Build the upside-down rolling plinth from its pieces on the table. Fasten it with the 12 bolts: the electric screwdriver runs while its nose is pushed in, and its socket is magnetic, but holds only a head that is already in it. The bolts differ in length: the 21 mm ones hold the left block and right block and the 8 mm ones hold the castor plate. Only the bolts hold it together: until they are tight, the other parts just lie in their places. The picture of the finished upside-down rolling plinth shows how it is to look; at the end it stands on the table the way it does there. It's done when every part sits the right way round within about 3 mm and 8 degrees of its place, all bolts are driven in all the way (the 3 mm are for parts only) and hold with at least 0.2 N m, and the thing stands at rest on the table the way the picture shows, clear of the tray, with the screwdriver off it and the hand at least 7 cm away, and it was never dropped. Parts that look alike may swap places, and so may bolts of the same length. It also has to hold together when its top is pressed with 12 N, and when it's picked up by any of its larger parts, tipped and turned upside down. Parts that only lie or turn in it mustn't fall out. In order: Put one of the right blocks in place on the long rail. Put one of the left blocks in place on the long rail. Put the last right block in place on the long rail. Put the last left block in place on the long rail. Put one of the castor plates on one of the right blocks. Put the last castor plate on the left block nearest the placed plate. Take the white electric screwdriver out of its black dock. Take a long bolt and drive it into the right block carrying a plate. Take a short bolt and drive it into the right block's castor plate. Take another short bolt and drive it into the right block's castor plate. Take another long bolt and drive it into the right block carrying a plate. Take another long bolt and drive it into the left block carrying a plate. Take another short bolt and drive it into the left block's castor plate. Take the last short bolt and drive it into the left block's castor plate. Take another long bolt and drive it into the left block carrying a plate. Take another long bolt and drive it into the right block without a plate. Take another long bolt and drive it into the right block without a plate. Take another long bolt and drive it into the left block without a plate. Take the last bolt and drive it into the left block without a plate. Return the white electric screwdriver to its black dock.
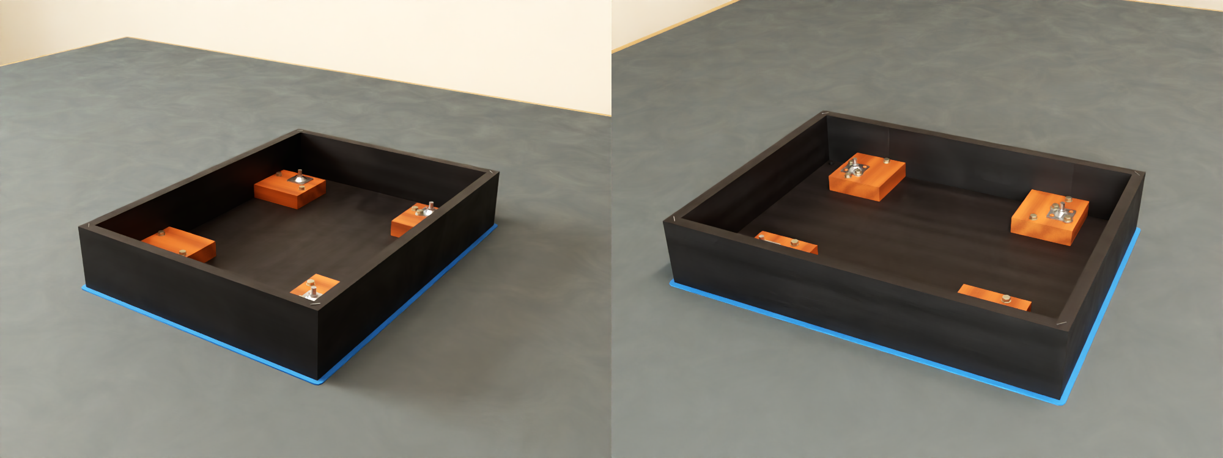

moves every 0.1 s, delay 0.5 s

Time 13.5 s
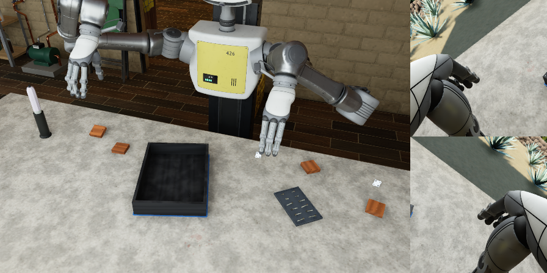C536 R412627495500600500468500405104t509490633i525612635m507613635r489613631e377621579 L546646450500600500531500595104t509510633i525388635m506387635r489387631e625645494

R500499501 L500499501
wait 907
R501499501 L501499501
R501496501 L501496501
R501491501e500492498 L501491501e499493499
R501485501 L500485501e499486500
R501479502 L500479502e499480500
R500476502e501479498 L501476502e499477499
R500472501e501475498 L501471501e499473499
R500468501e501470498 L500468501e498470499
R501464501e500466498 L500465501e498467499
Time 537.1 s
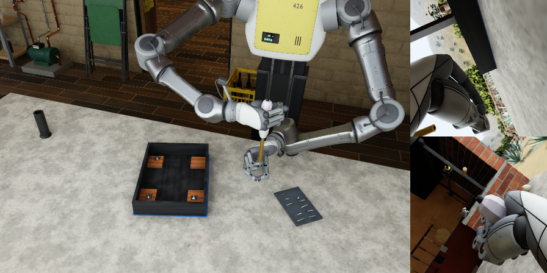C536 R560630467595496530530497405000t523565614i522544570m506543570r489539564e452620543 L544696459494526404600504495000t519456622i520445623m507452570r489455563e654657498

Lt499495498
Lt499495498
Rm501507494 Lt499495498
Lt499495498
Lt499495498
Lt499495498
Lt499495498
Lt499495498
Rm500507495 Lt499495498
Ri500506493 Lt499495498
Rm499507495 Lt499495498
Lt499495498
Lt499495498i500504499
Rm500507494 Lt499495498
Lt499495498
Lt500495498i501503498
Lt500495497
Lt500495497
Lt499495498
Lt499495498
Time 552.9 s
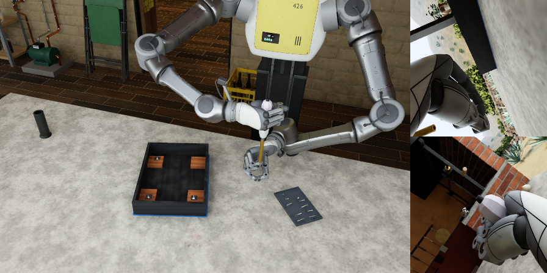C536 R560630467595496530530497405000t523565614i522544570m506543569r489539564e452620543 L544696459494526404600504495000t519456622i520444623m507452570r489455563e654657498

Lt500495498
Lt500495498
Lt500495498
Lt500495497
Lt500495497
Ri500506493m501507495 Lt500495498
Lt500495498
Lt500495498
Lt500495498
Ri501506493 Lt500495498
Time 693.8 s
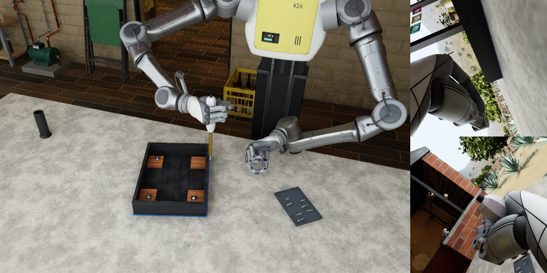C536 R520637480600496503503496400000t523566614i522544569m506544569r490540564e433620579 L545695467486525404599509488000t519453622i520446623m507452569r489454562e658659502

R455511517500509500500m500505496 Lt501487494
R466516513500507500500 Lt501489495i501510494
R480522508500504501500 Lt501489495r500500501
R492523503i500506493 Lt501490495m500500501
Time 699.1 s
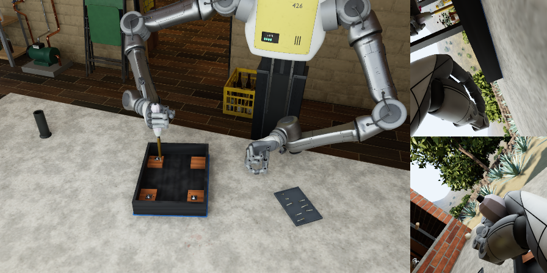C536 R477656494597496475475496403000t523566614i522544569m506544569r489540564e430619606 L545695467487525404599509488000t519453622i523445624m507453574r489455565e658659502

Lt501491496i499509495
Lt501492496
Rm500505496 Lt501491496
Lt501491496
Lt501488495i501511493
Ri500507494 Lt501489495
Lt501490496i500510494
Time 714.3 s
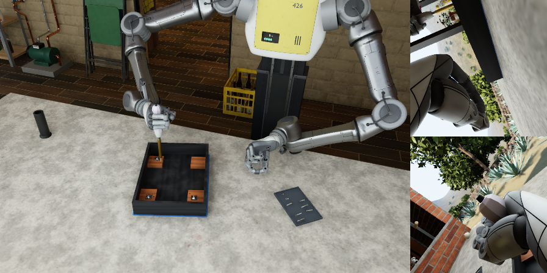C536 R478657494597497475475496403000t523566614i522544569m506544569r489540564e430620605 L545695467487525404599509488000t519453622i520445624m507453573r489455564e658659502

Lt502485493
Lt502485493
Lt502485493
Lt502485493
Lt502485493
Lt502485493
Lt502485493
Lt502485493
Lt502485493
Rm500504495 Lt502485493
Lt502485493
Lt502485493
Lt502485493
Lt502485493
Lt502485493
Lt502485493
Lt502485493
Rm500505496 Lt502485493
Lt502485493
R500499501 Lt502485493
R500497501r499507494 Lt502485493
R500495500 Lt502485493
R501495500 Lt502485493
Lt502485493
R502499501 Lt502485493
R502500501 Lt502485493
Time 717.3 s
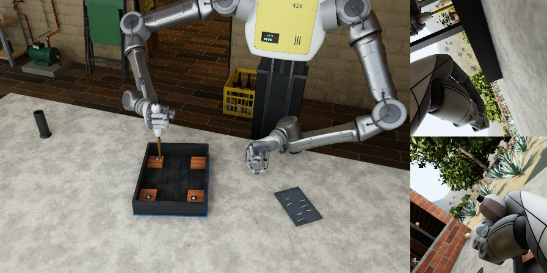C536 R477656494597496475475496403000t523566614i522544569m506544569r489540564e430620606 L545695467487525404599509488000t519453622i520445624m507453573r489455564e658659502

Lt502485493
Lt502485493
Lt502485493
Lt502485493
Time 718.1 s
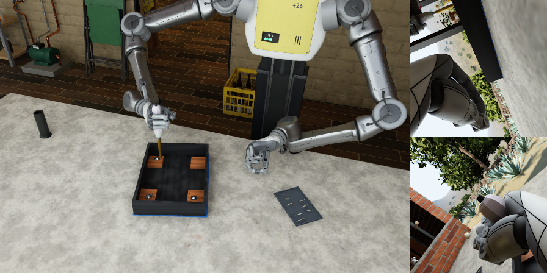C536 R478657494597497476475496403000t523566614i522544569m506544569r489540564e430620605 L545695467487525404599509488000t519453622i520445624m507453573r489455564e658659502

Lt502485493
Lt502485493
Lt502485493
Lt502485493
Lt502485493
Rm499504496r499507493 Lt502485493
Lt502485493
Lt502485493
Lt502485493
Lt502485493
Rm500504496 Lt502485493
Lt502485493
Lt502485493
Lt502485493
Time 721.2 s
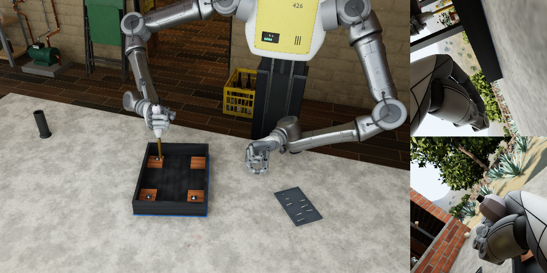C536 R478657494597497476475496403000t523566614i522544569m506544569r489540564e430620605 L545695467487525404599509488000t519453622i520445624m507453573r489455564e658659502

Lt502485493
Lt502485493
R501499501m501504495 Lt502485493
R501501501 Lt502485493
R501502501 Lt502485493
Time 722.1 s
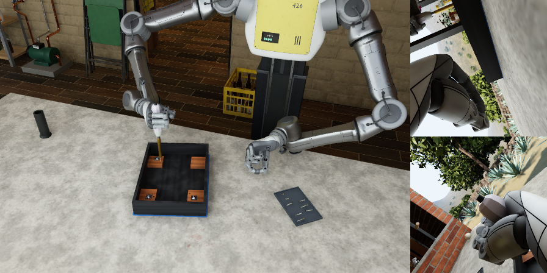C536 R477656494597496475475496403000t523566614i522544569m506543569r489540564e430620606 L545695467487525404599509488000t519453622i520445624m507453573r489455564e658659502

Lt502485493
Lt502485493
Rm499505496 Lt502485493
Lt502485493
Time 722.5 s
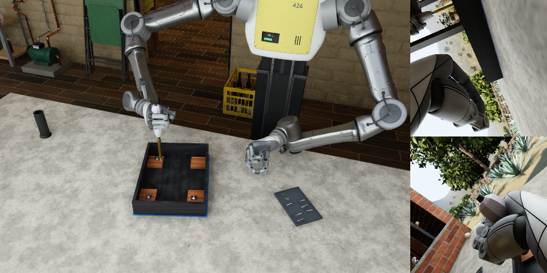C536 R478657494597497476475496403000t523566614i522544569m506543569r489540564e430620606 L545695467487525404599509488000t519453622i520445624m507453573r489455564e658659502

Lt502485493
Lt502485493
Lt502485493
Lt502485493
Lt502485493
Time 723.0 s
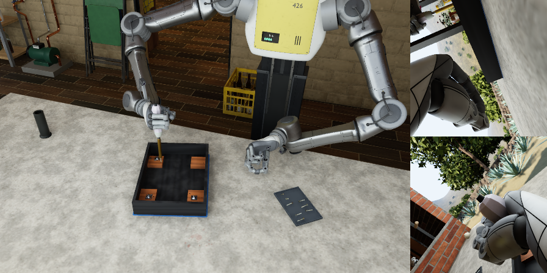C536 R478657494597497476475496403000t523566614i522544569m506544569r489540564e430620606 L545695467487525404599509488000t519453622i520445624m507453573r489455564e658659502

Lt502485493
Lt502485493
Lt502485493
Lt502485493
Rm500504495 Lt502485493
Lt502485493
Lt502485493
Lt502485493
Rm501505496 Lt502485493
Lt502485493
Lt502485493
Lt502485493
Lt502485493
Lt502485493
Rm499504496 Lt502485493
Lt502485493
Lt502485493
Lt502485493
Lt502485493
Lt502485493
Lt502485493
Lt502485493
Lt502485493
R501500500 Lt502485493
R501497501 Lt502485493
R501495501 Lt502485493
R500495500r499507493 Lt502485493
Lt502485493
R501498500 Lt502485493
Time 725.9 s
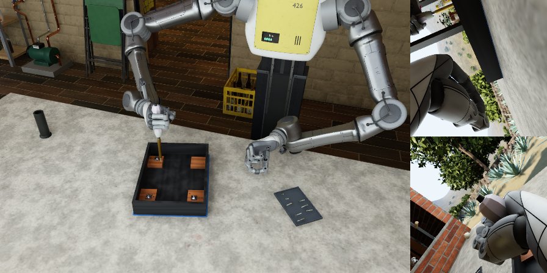C536 R478657494597497476475496403000t523566614i522544569m506544569r489540564e430620606 L545695467487525404599509488000t519453622i520445624m507453573r489455564e658659502

R502500500 Lt502485493
R502501500m501505496 Lt502485493
R502501500 Lt502485493
R501502501 Lt502485493
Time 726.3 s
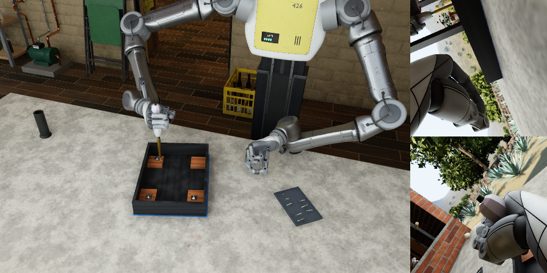C536 R477656494597496475475496403000t523566614i522544569m506544569r489540564e430620606 L545695467487525404599509488000t519453622i520445624m507453573r489455564e658659502

R501502501 Lt502485493
Lt502485493
Lt502485493
Lt502485493
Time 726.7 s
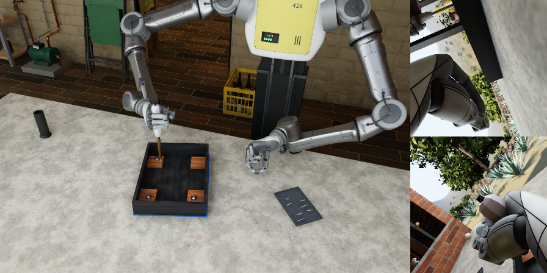C536 R477657494597496476475496403000t523566614i522544569m506544569r489540564e430620605 L545695467487525404599509488000t519453622i520445624m507453573r489455564e658659502

Rm499504495 Lt502485493
Lt502485493
Lt502485493
Lt502485493
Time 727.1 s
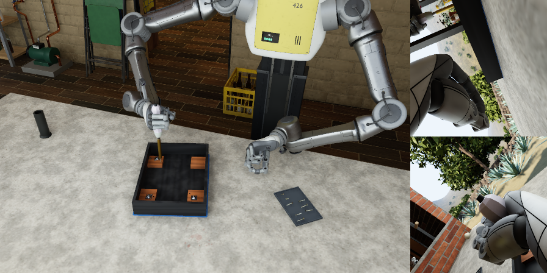C536 R478657494597497476475496403000t523566614i522544569m506544569r489540564e430620605 L545695467487525404599509488000t519453622i520445624m507453573r489455564e658659502

Lt502485493
Rm500505496 Lt502485493
Lt502485493
Lt502485493
Lt502485493
Lt502485493
Lt502485493
Lt502485493
Lt502485493
Rr500507493 Lt502485493
Lt502485493
Lt502485493
Lt502485493
Lt502485493
Rr499507493 Lt502485493
Lt502485493
Lt502485493
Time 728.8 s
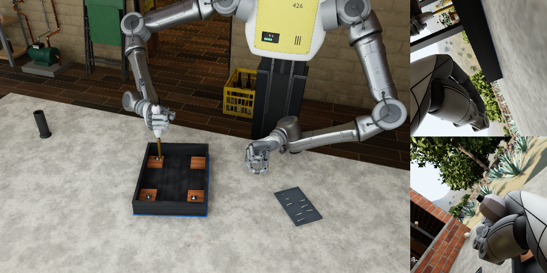C536 R477657494597497476475496403000t523566614i522544569m506544569r490540564e430620605 L545695467487525404599509488000t519453622i520445624m507453573r489455564e658659502

Lt502485493
Lt502485493
Lt502485493
Lt502485493
Lt502485493
Lt502485493
Lt502485493
Rm501505496 Lt502485493
Lt502485493
Lt502485493
Lt502485493
R500499501 Lt502485493
R500496501m499504496 Lt502485493
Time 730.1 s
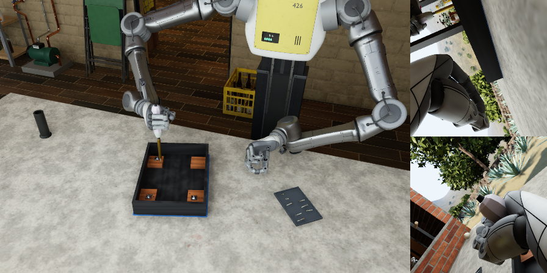C536 R477657494597497476475496403000t523566614i522544569m506544569r489540564e430620605 L545695467487525404599509488000t519453622i520445624m507453573r489455564e658659502

R501496501 Lt502485493
R502496501 Lt502485493
R503497502 Lt502485493
Lt502485493
R502500501 Lt502485493
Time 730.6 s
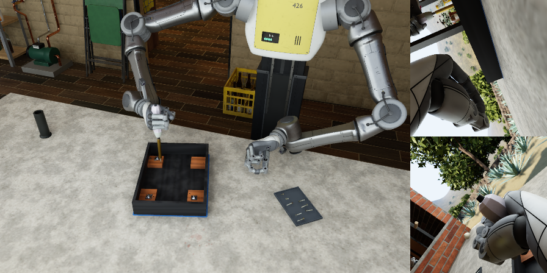C536 R477657494597497475475496403000t523566614i522544569m506544569r489540564e430620605 L545695467487525404599509488000t519453622i520445624m507453573r489455564e658659502

R502502500 Lt502485493
R502502500 Lt502485493
R501502501 Lt502485493
Lt502485493
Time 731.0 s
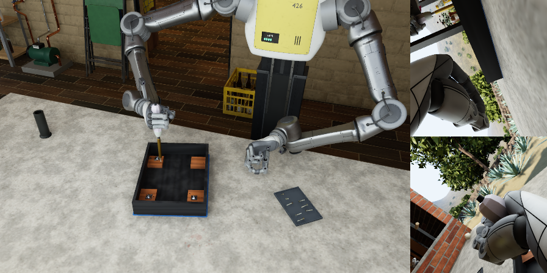C536 R477656494597496475475496403000t523566614i522544569m506544569r489540564e430620606 L545695467487525404599509488000t519453622i520445624m507453573r489455564e658659502

Rm500504495 Lt502485493
Lt502485493
Lt502485493
Lt502485493
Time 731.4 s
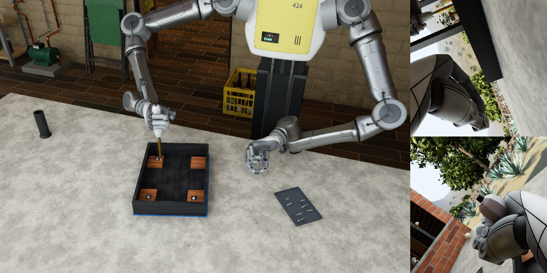C536 R478657494597496476475496403000t523566614i522544569m506544569r489540564e430620605 L545695467487525404599509488000t519453622i520445624m507453573r489455564e658659502

Lt502485493
Lt502485493
Lt502485493
Lt502485493
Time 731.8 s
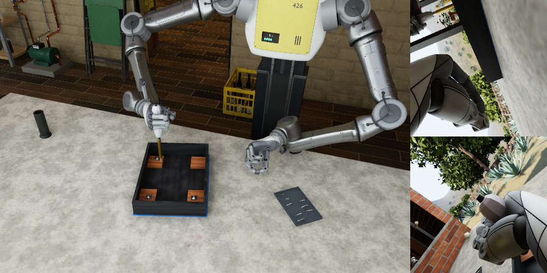C536 R478657494597497476475496403000t523566614i522544569m506544569r489540564e430620605 L545695467487525404599509488000t519453622i520445624m507453573r489455564e658659502

Rm500505496 Lt502485493
Lt502485493
Lt502485493
Lt502485493
Lt502485493
Lt502485493
Lt502485493
Lt502485493
Lt502485493
Lt502485493
Lt502485493
Lt502485493
Lt502485493
Lt502485493
Lt502485493
Lt502485493
Lt502485493
Lt502485493
Lt502485493
Lt502485493
Rm501505496 Lt502485493
Lt502485493
Lt502485493
Lt502485493
Rm500505496 Lt502485493
Lt502485493
R501498501m499505496 Lt502485493
R501495501r499507494 Lt502485493
R500495501 Lt502485493
R500495501 Lt502485493
R501497502 Lt502485493
R502499501 Lt502485493
R502501501m500504495r499507493 Lt502485493
R501502501 Lt502485493
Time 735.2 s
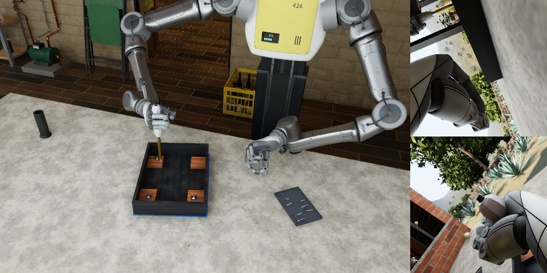C536 R478657494597497475475496403000t523566614i522544569m506544569r489540564e430620606 L545695467487525404599509488000t519453622i520445624m507453573r489455564e658659502

R501502501 Lt502485493
R501501501 Lt502485493
Lt502485493
Lt502485493
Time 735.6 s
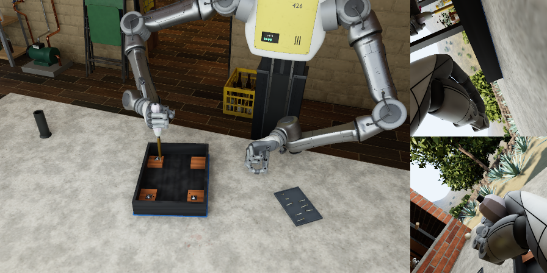C536 R477656494597496475475496403000t523566614i522544569m506544569r489540564e430620606 L545695467487525404599509488000t519453622i520445624m507453573r489455564e658659502

Lt502485493
Lt502485493
Lt502485493
Lt502485493
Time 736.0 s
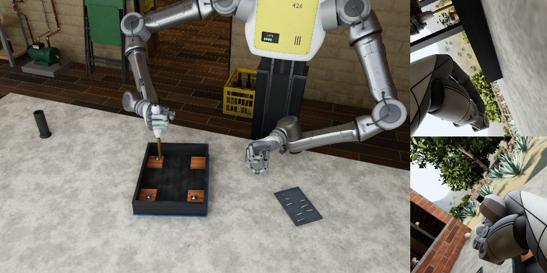C536 R477657494597496476475496403000t523566614i522544569m506543569r489540564e430620606 L545695467487525404599509488000t519453622i520445624m507453573r489455564e658659502

Rr500507493 Lt502485493
Lt502485493
Lt502485493
Lt502485493
Rm501505496 Lt502485493
Lt502485493
Lt502485493
Lt502485493
Rm500505496 Lt502485493
Lt502485493
Lt502485493
Lt502485493
Lt502485493
Ri501507494m499505496 Lt502485493
Lt502485493
Rr499507493 Lt502485493
Lt502485493
Lt502485493
Lt502485493
Lt502485493
Lt502485493
Ri501506493m501504495 Lt502485493
Lt502485493
Lt502485493
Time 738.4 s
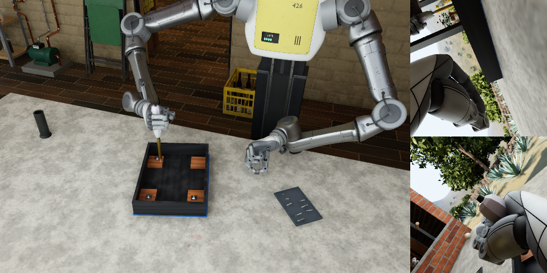C536 R477657494597496476475496403000t523566614i522545570m505544569r489540564e430620606 L545695467487525404599509488000t519453622i520445624m507453573r489455564e658659502

Lt502485493
Lt502485493
Lt502485493
Lt502485493
Rm500505496 Lt502485493
Lt502485493
Lt502485493
Lt502485493
Lt502485493
Rm499505496 Lt502485493
Lt502485493
Lt502485493
Lt502485493
Lt502485493
Lt502485493
Lt502485493
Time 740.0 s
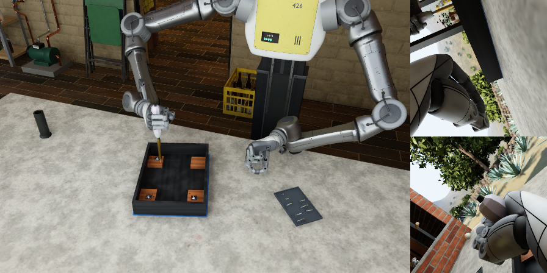C536 R477657494597496476475496403000t523566614i522545569m505544569r489540564e430620606 L545695467487525404599509488000t519453622i520445624m507453573r489455564e658659502

Ri500507494m500504495 Lt502485493
Lt502485493
Lt502485493
Rm501505496 Lt502485493
Lt502485493
Ri501506493 Lt502485493
Lt502485493
Lt502485493
Lt502485493
Lt502485493
Lt502485493
Lt502485493
Lt502485493
Lt502485493
Rm499504495r500507493 Lt502485493
Lt502485493
Lt502485493
Lt502485493
Lt502485493
Rm500505496 Lt502485493
Lt502485493
Lt502485493
Lt502485493
Lt502485493
Rm501505496 Lt502485493
Lt502485493
L502498500t502485493
L504494500502498500500t501490495i502510493m500500501r500501501
L508489499505495500500t500499498i500501497m499500502r500501504
R502499501 L517483495512488500500t499506500i499494500m499499504r500501506e504497499
Rr499507494 L526479491518481500500t499507501i499493501m500499504r500501506
Rm500504496 L531478490521478501500i499495501m500500502
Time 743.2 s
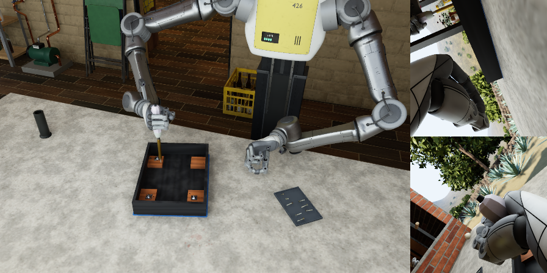C536 R477657494597496476475496403000t523566614i522544569m506544569r490540564e430620606 L545695467487525404599509488000t519453622i520445624m507453573r489455564e658659502

L533479491522477502500m500500502e503497498
Rm499504496 L534478491523477504500m500500502
R501498500 L534476490522477506500m500500502
Rr499507493 L535476490521476508500
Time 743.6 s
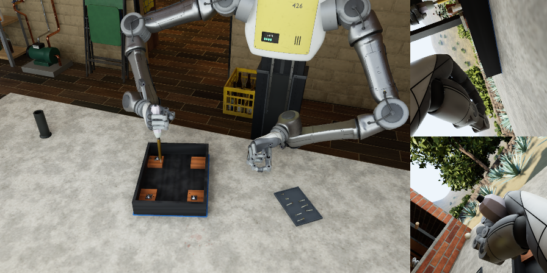C536 R477657494597496476475496403000t523566614i522544569m506544569r490540564e430621606 L550691465498537407600509502000t519457621i519442623m507452576r489456569e661658502

L536476489521476510500m500501501e507495499
L536477488520476512500m500501501
L537478487518476513500
L536481488516476515500
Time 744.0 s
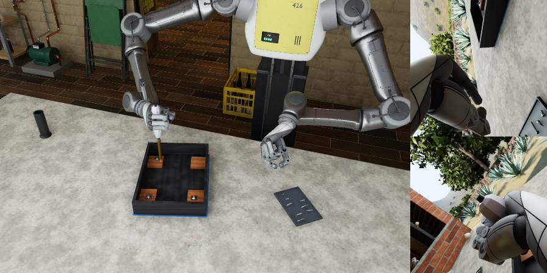C536 R477658494597496476475496403000t523566614i522544569m506544569r489540564e430621606 L565683462522566428593507536000t518461622i519438624m507452578r489457572e664656501

L535484488513475517500
Rm501504495 L529490488511475518500e511506512
L523496489510474517500
L513506489509473515500
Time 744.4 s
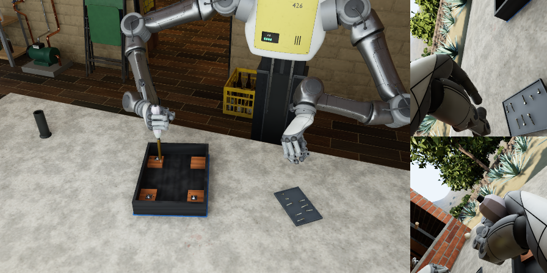C536 R477657494597496475475496403000t523566614i522544569m505544569r489540564e430620605 L580675458529587461575505566000t518461622i519438624m507453580r489457572e669655502

L502516490507472513500
L488528492504473509500
L476537493502475505500
Rm500505496 L469542495500477503500
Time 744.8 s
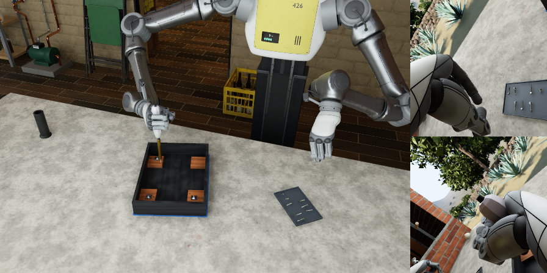C536 R477657494597496475475496403000t523566614i522544569m506544569r489540564e430620606 L591670455516597485549505587000t518461622i519438624m507453580r489457572e673656506

Rr500507493 L467543498499479502500e456517509
L472543500498482501500
L479542500498487501500
L488536500499493500500
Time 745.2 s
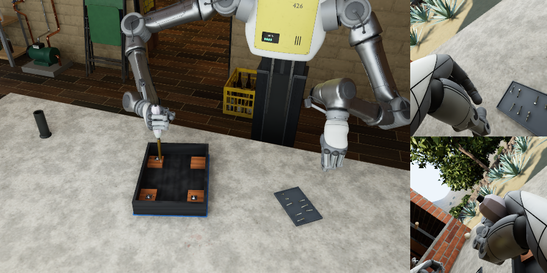C536 R477657494597496475475496403000t523566614i522544569m506543569r489540564e430621606 L590679451499600500506500600000t518461622i519438624m507453580r489457572e661668513

L495527501499497500500
L499515502
hold
Rr499507493
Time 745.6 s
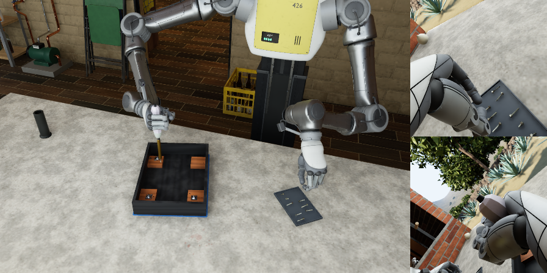C536 R477657494597496475475496403000t523566614i522544569m506544569r490540564e430620605 L577697450496600499477500597000t518461622i519438624m507453580r489457572e646674518

Rm499505496
hold
hold
hold
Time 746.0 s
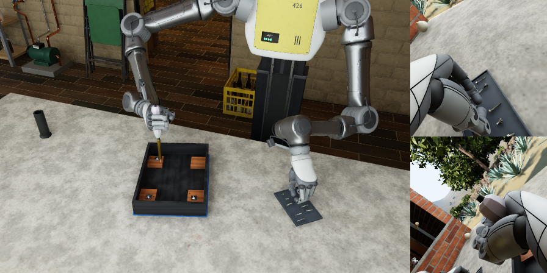C536 R477657494597496476475496403000t523566614i522544569m506544569r490540564e430620606 L575707450496600499473500596000t518461622i519438624m507453580r489457572e644676520

hold
hold
hold
Rm501504496
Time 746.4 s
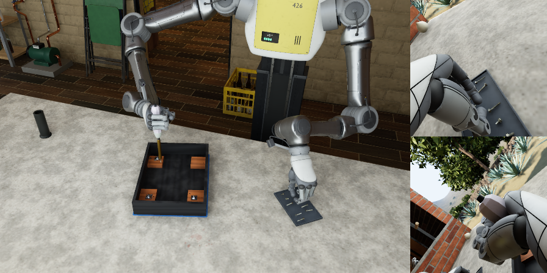C536 R477657494597496475475496403000t523566614i522544569m505544569r489540564e430620606 L574707450496600498473501596000t518461622i519438624m507453580r489457572e644676520

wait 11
Rm499504495
hold
hold
hold
hold
Rm500505496
hold
R502501501
R502503501m501505496
R501504501
R501504501
R501504501
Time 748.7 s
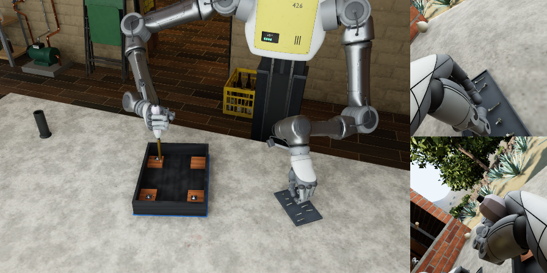C536 R477657494597496475475496403000t523566614i522544569m505544569r489540564e430620605 L574707450496600498473501596000t518461622i519438624m507453580r489457572e644676520

hold
R502500501
R502501501
R503502500i501507494
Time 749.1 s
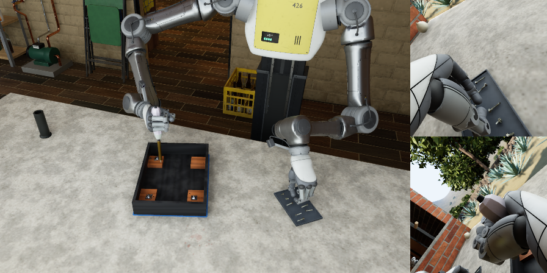C536 R477660494597496476475496403000t523566614i522544569m506544569r489540564e430622605 L574707450496600498473501596000t518461622i519438624m507453580r489457572e644676520

R503502500
Rm499504496
hold
hold
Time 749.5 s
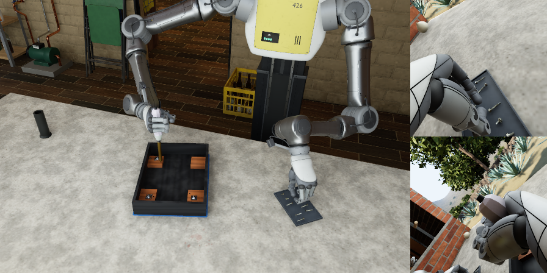C536 R477660494597496476475496403000t523566614i522544569m506544569r489540564e431622605 L575707450496600498473501596000t518461622i519438624m507453580r489457572e644676520

hold
Re503508500
R501502501 L500500500t500501500i500499500
R501503501 L496504499
L492509497t500501500
R501502500 L492511497t500501500i500499500e495499496
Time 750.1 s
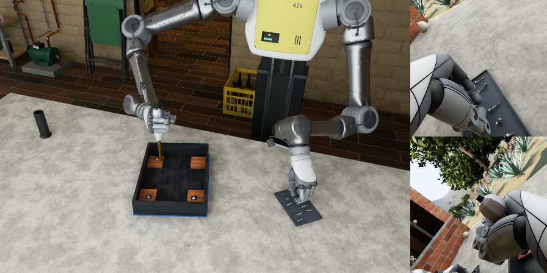C536 R478661494597497476475496403000t523566614i522545569m506544569r489540564e431622605 L575707450496600498473501596000t518461622i519438624m507453580r489457572e644676520

R501502501m500504495 L496511499
R501502501 L500507500
R501502501i500506493 L500503501500501501500
hold
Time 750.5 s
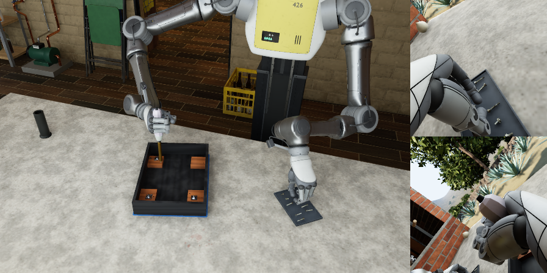C536 R478661494597497476475496403000t523566614i522545569m506544569r489540564e431624605 L573709450496600498473501596000t518461622i519437624m507453580r489457572e642676520

hold
R501502501
hold
R501503501m501505496r500507494 L501500500
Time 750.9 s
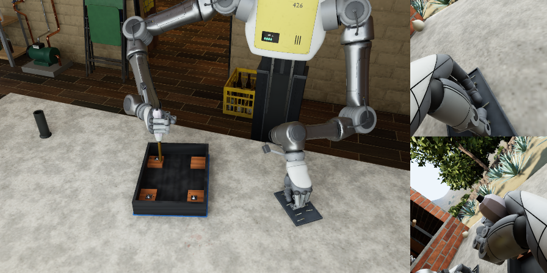C536 R478661494597498476475496403000t523566614i522545569m506543569r489540564e431624605 L571713449496600498473501596001t518462622i519436624m507453580r489457572e642676520

L501501500
L501502500
L501502501t501497500i500502501
Ri501506493r499507493 Lt500498499i500501500
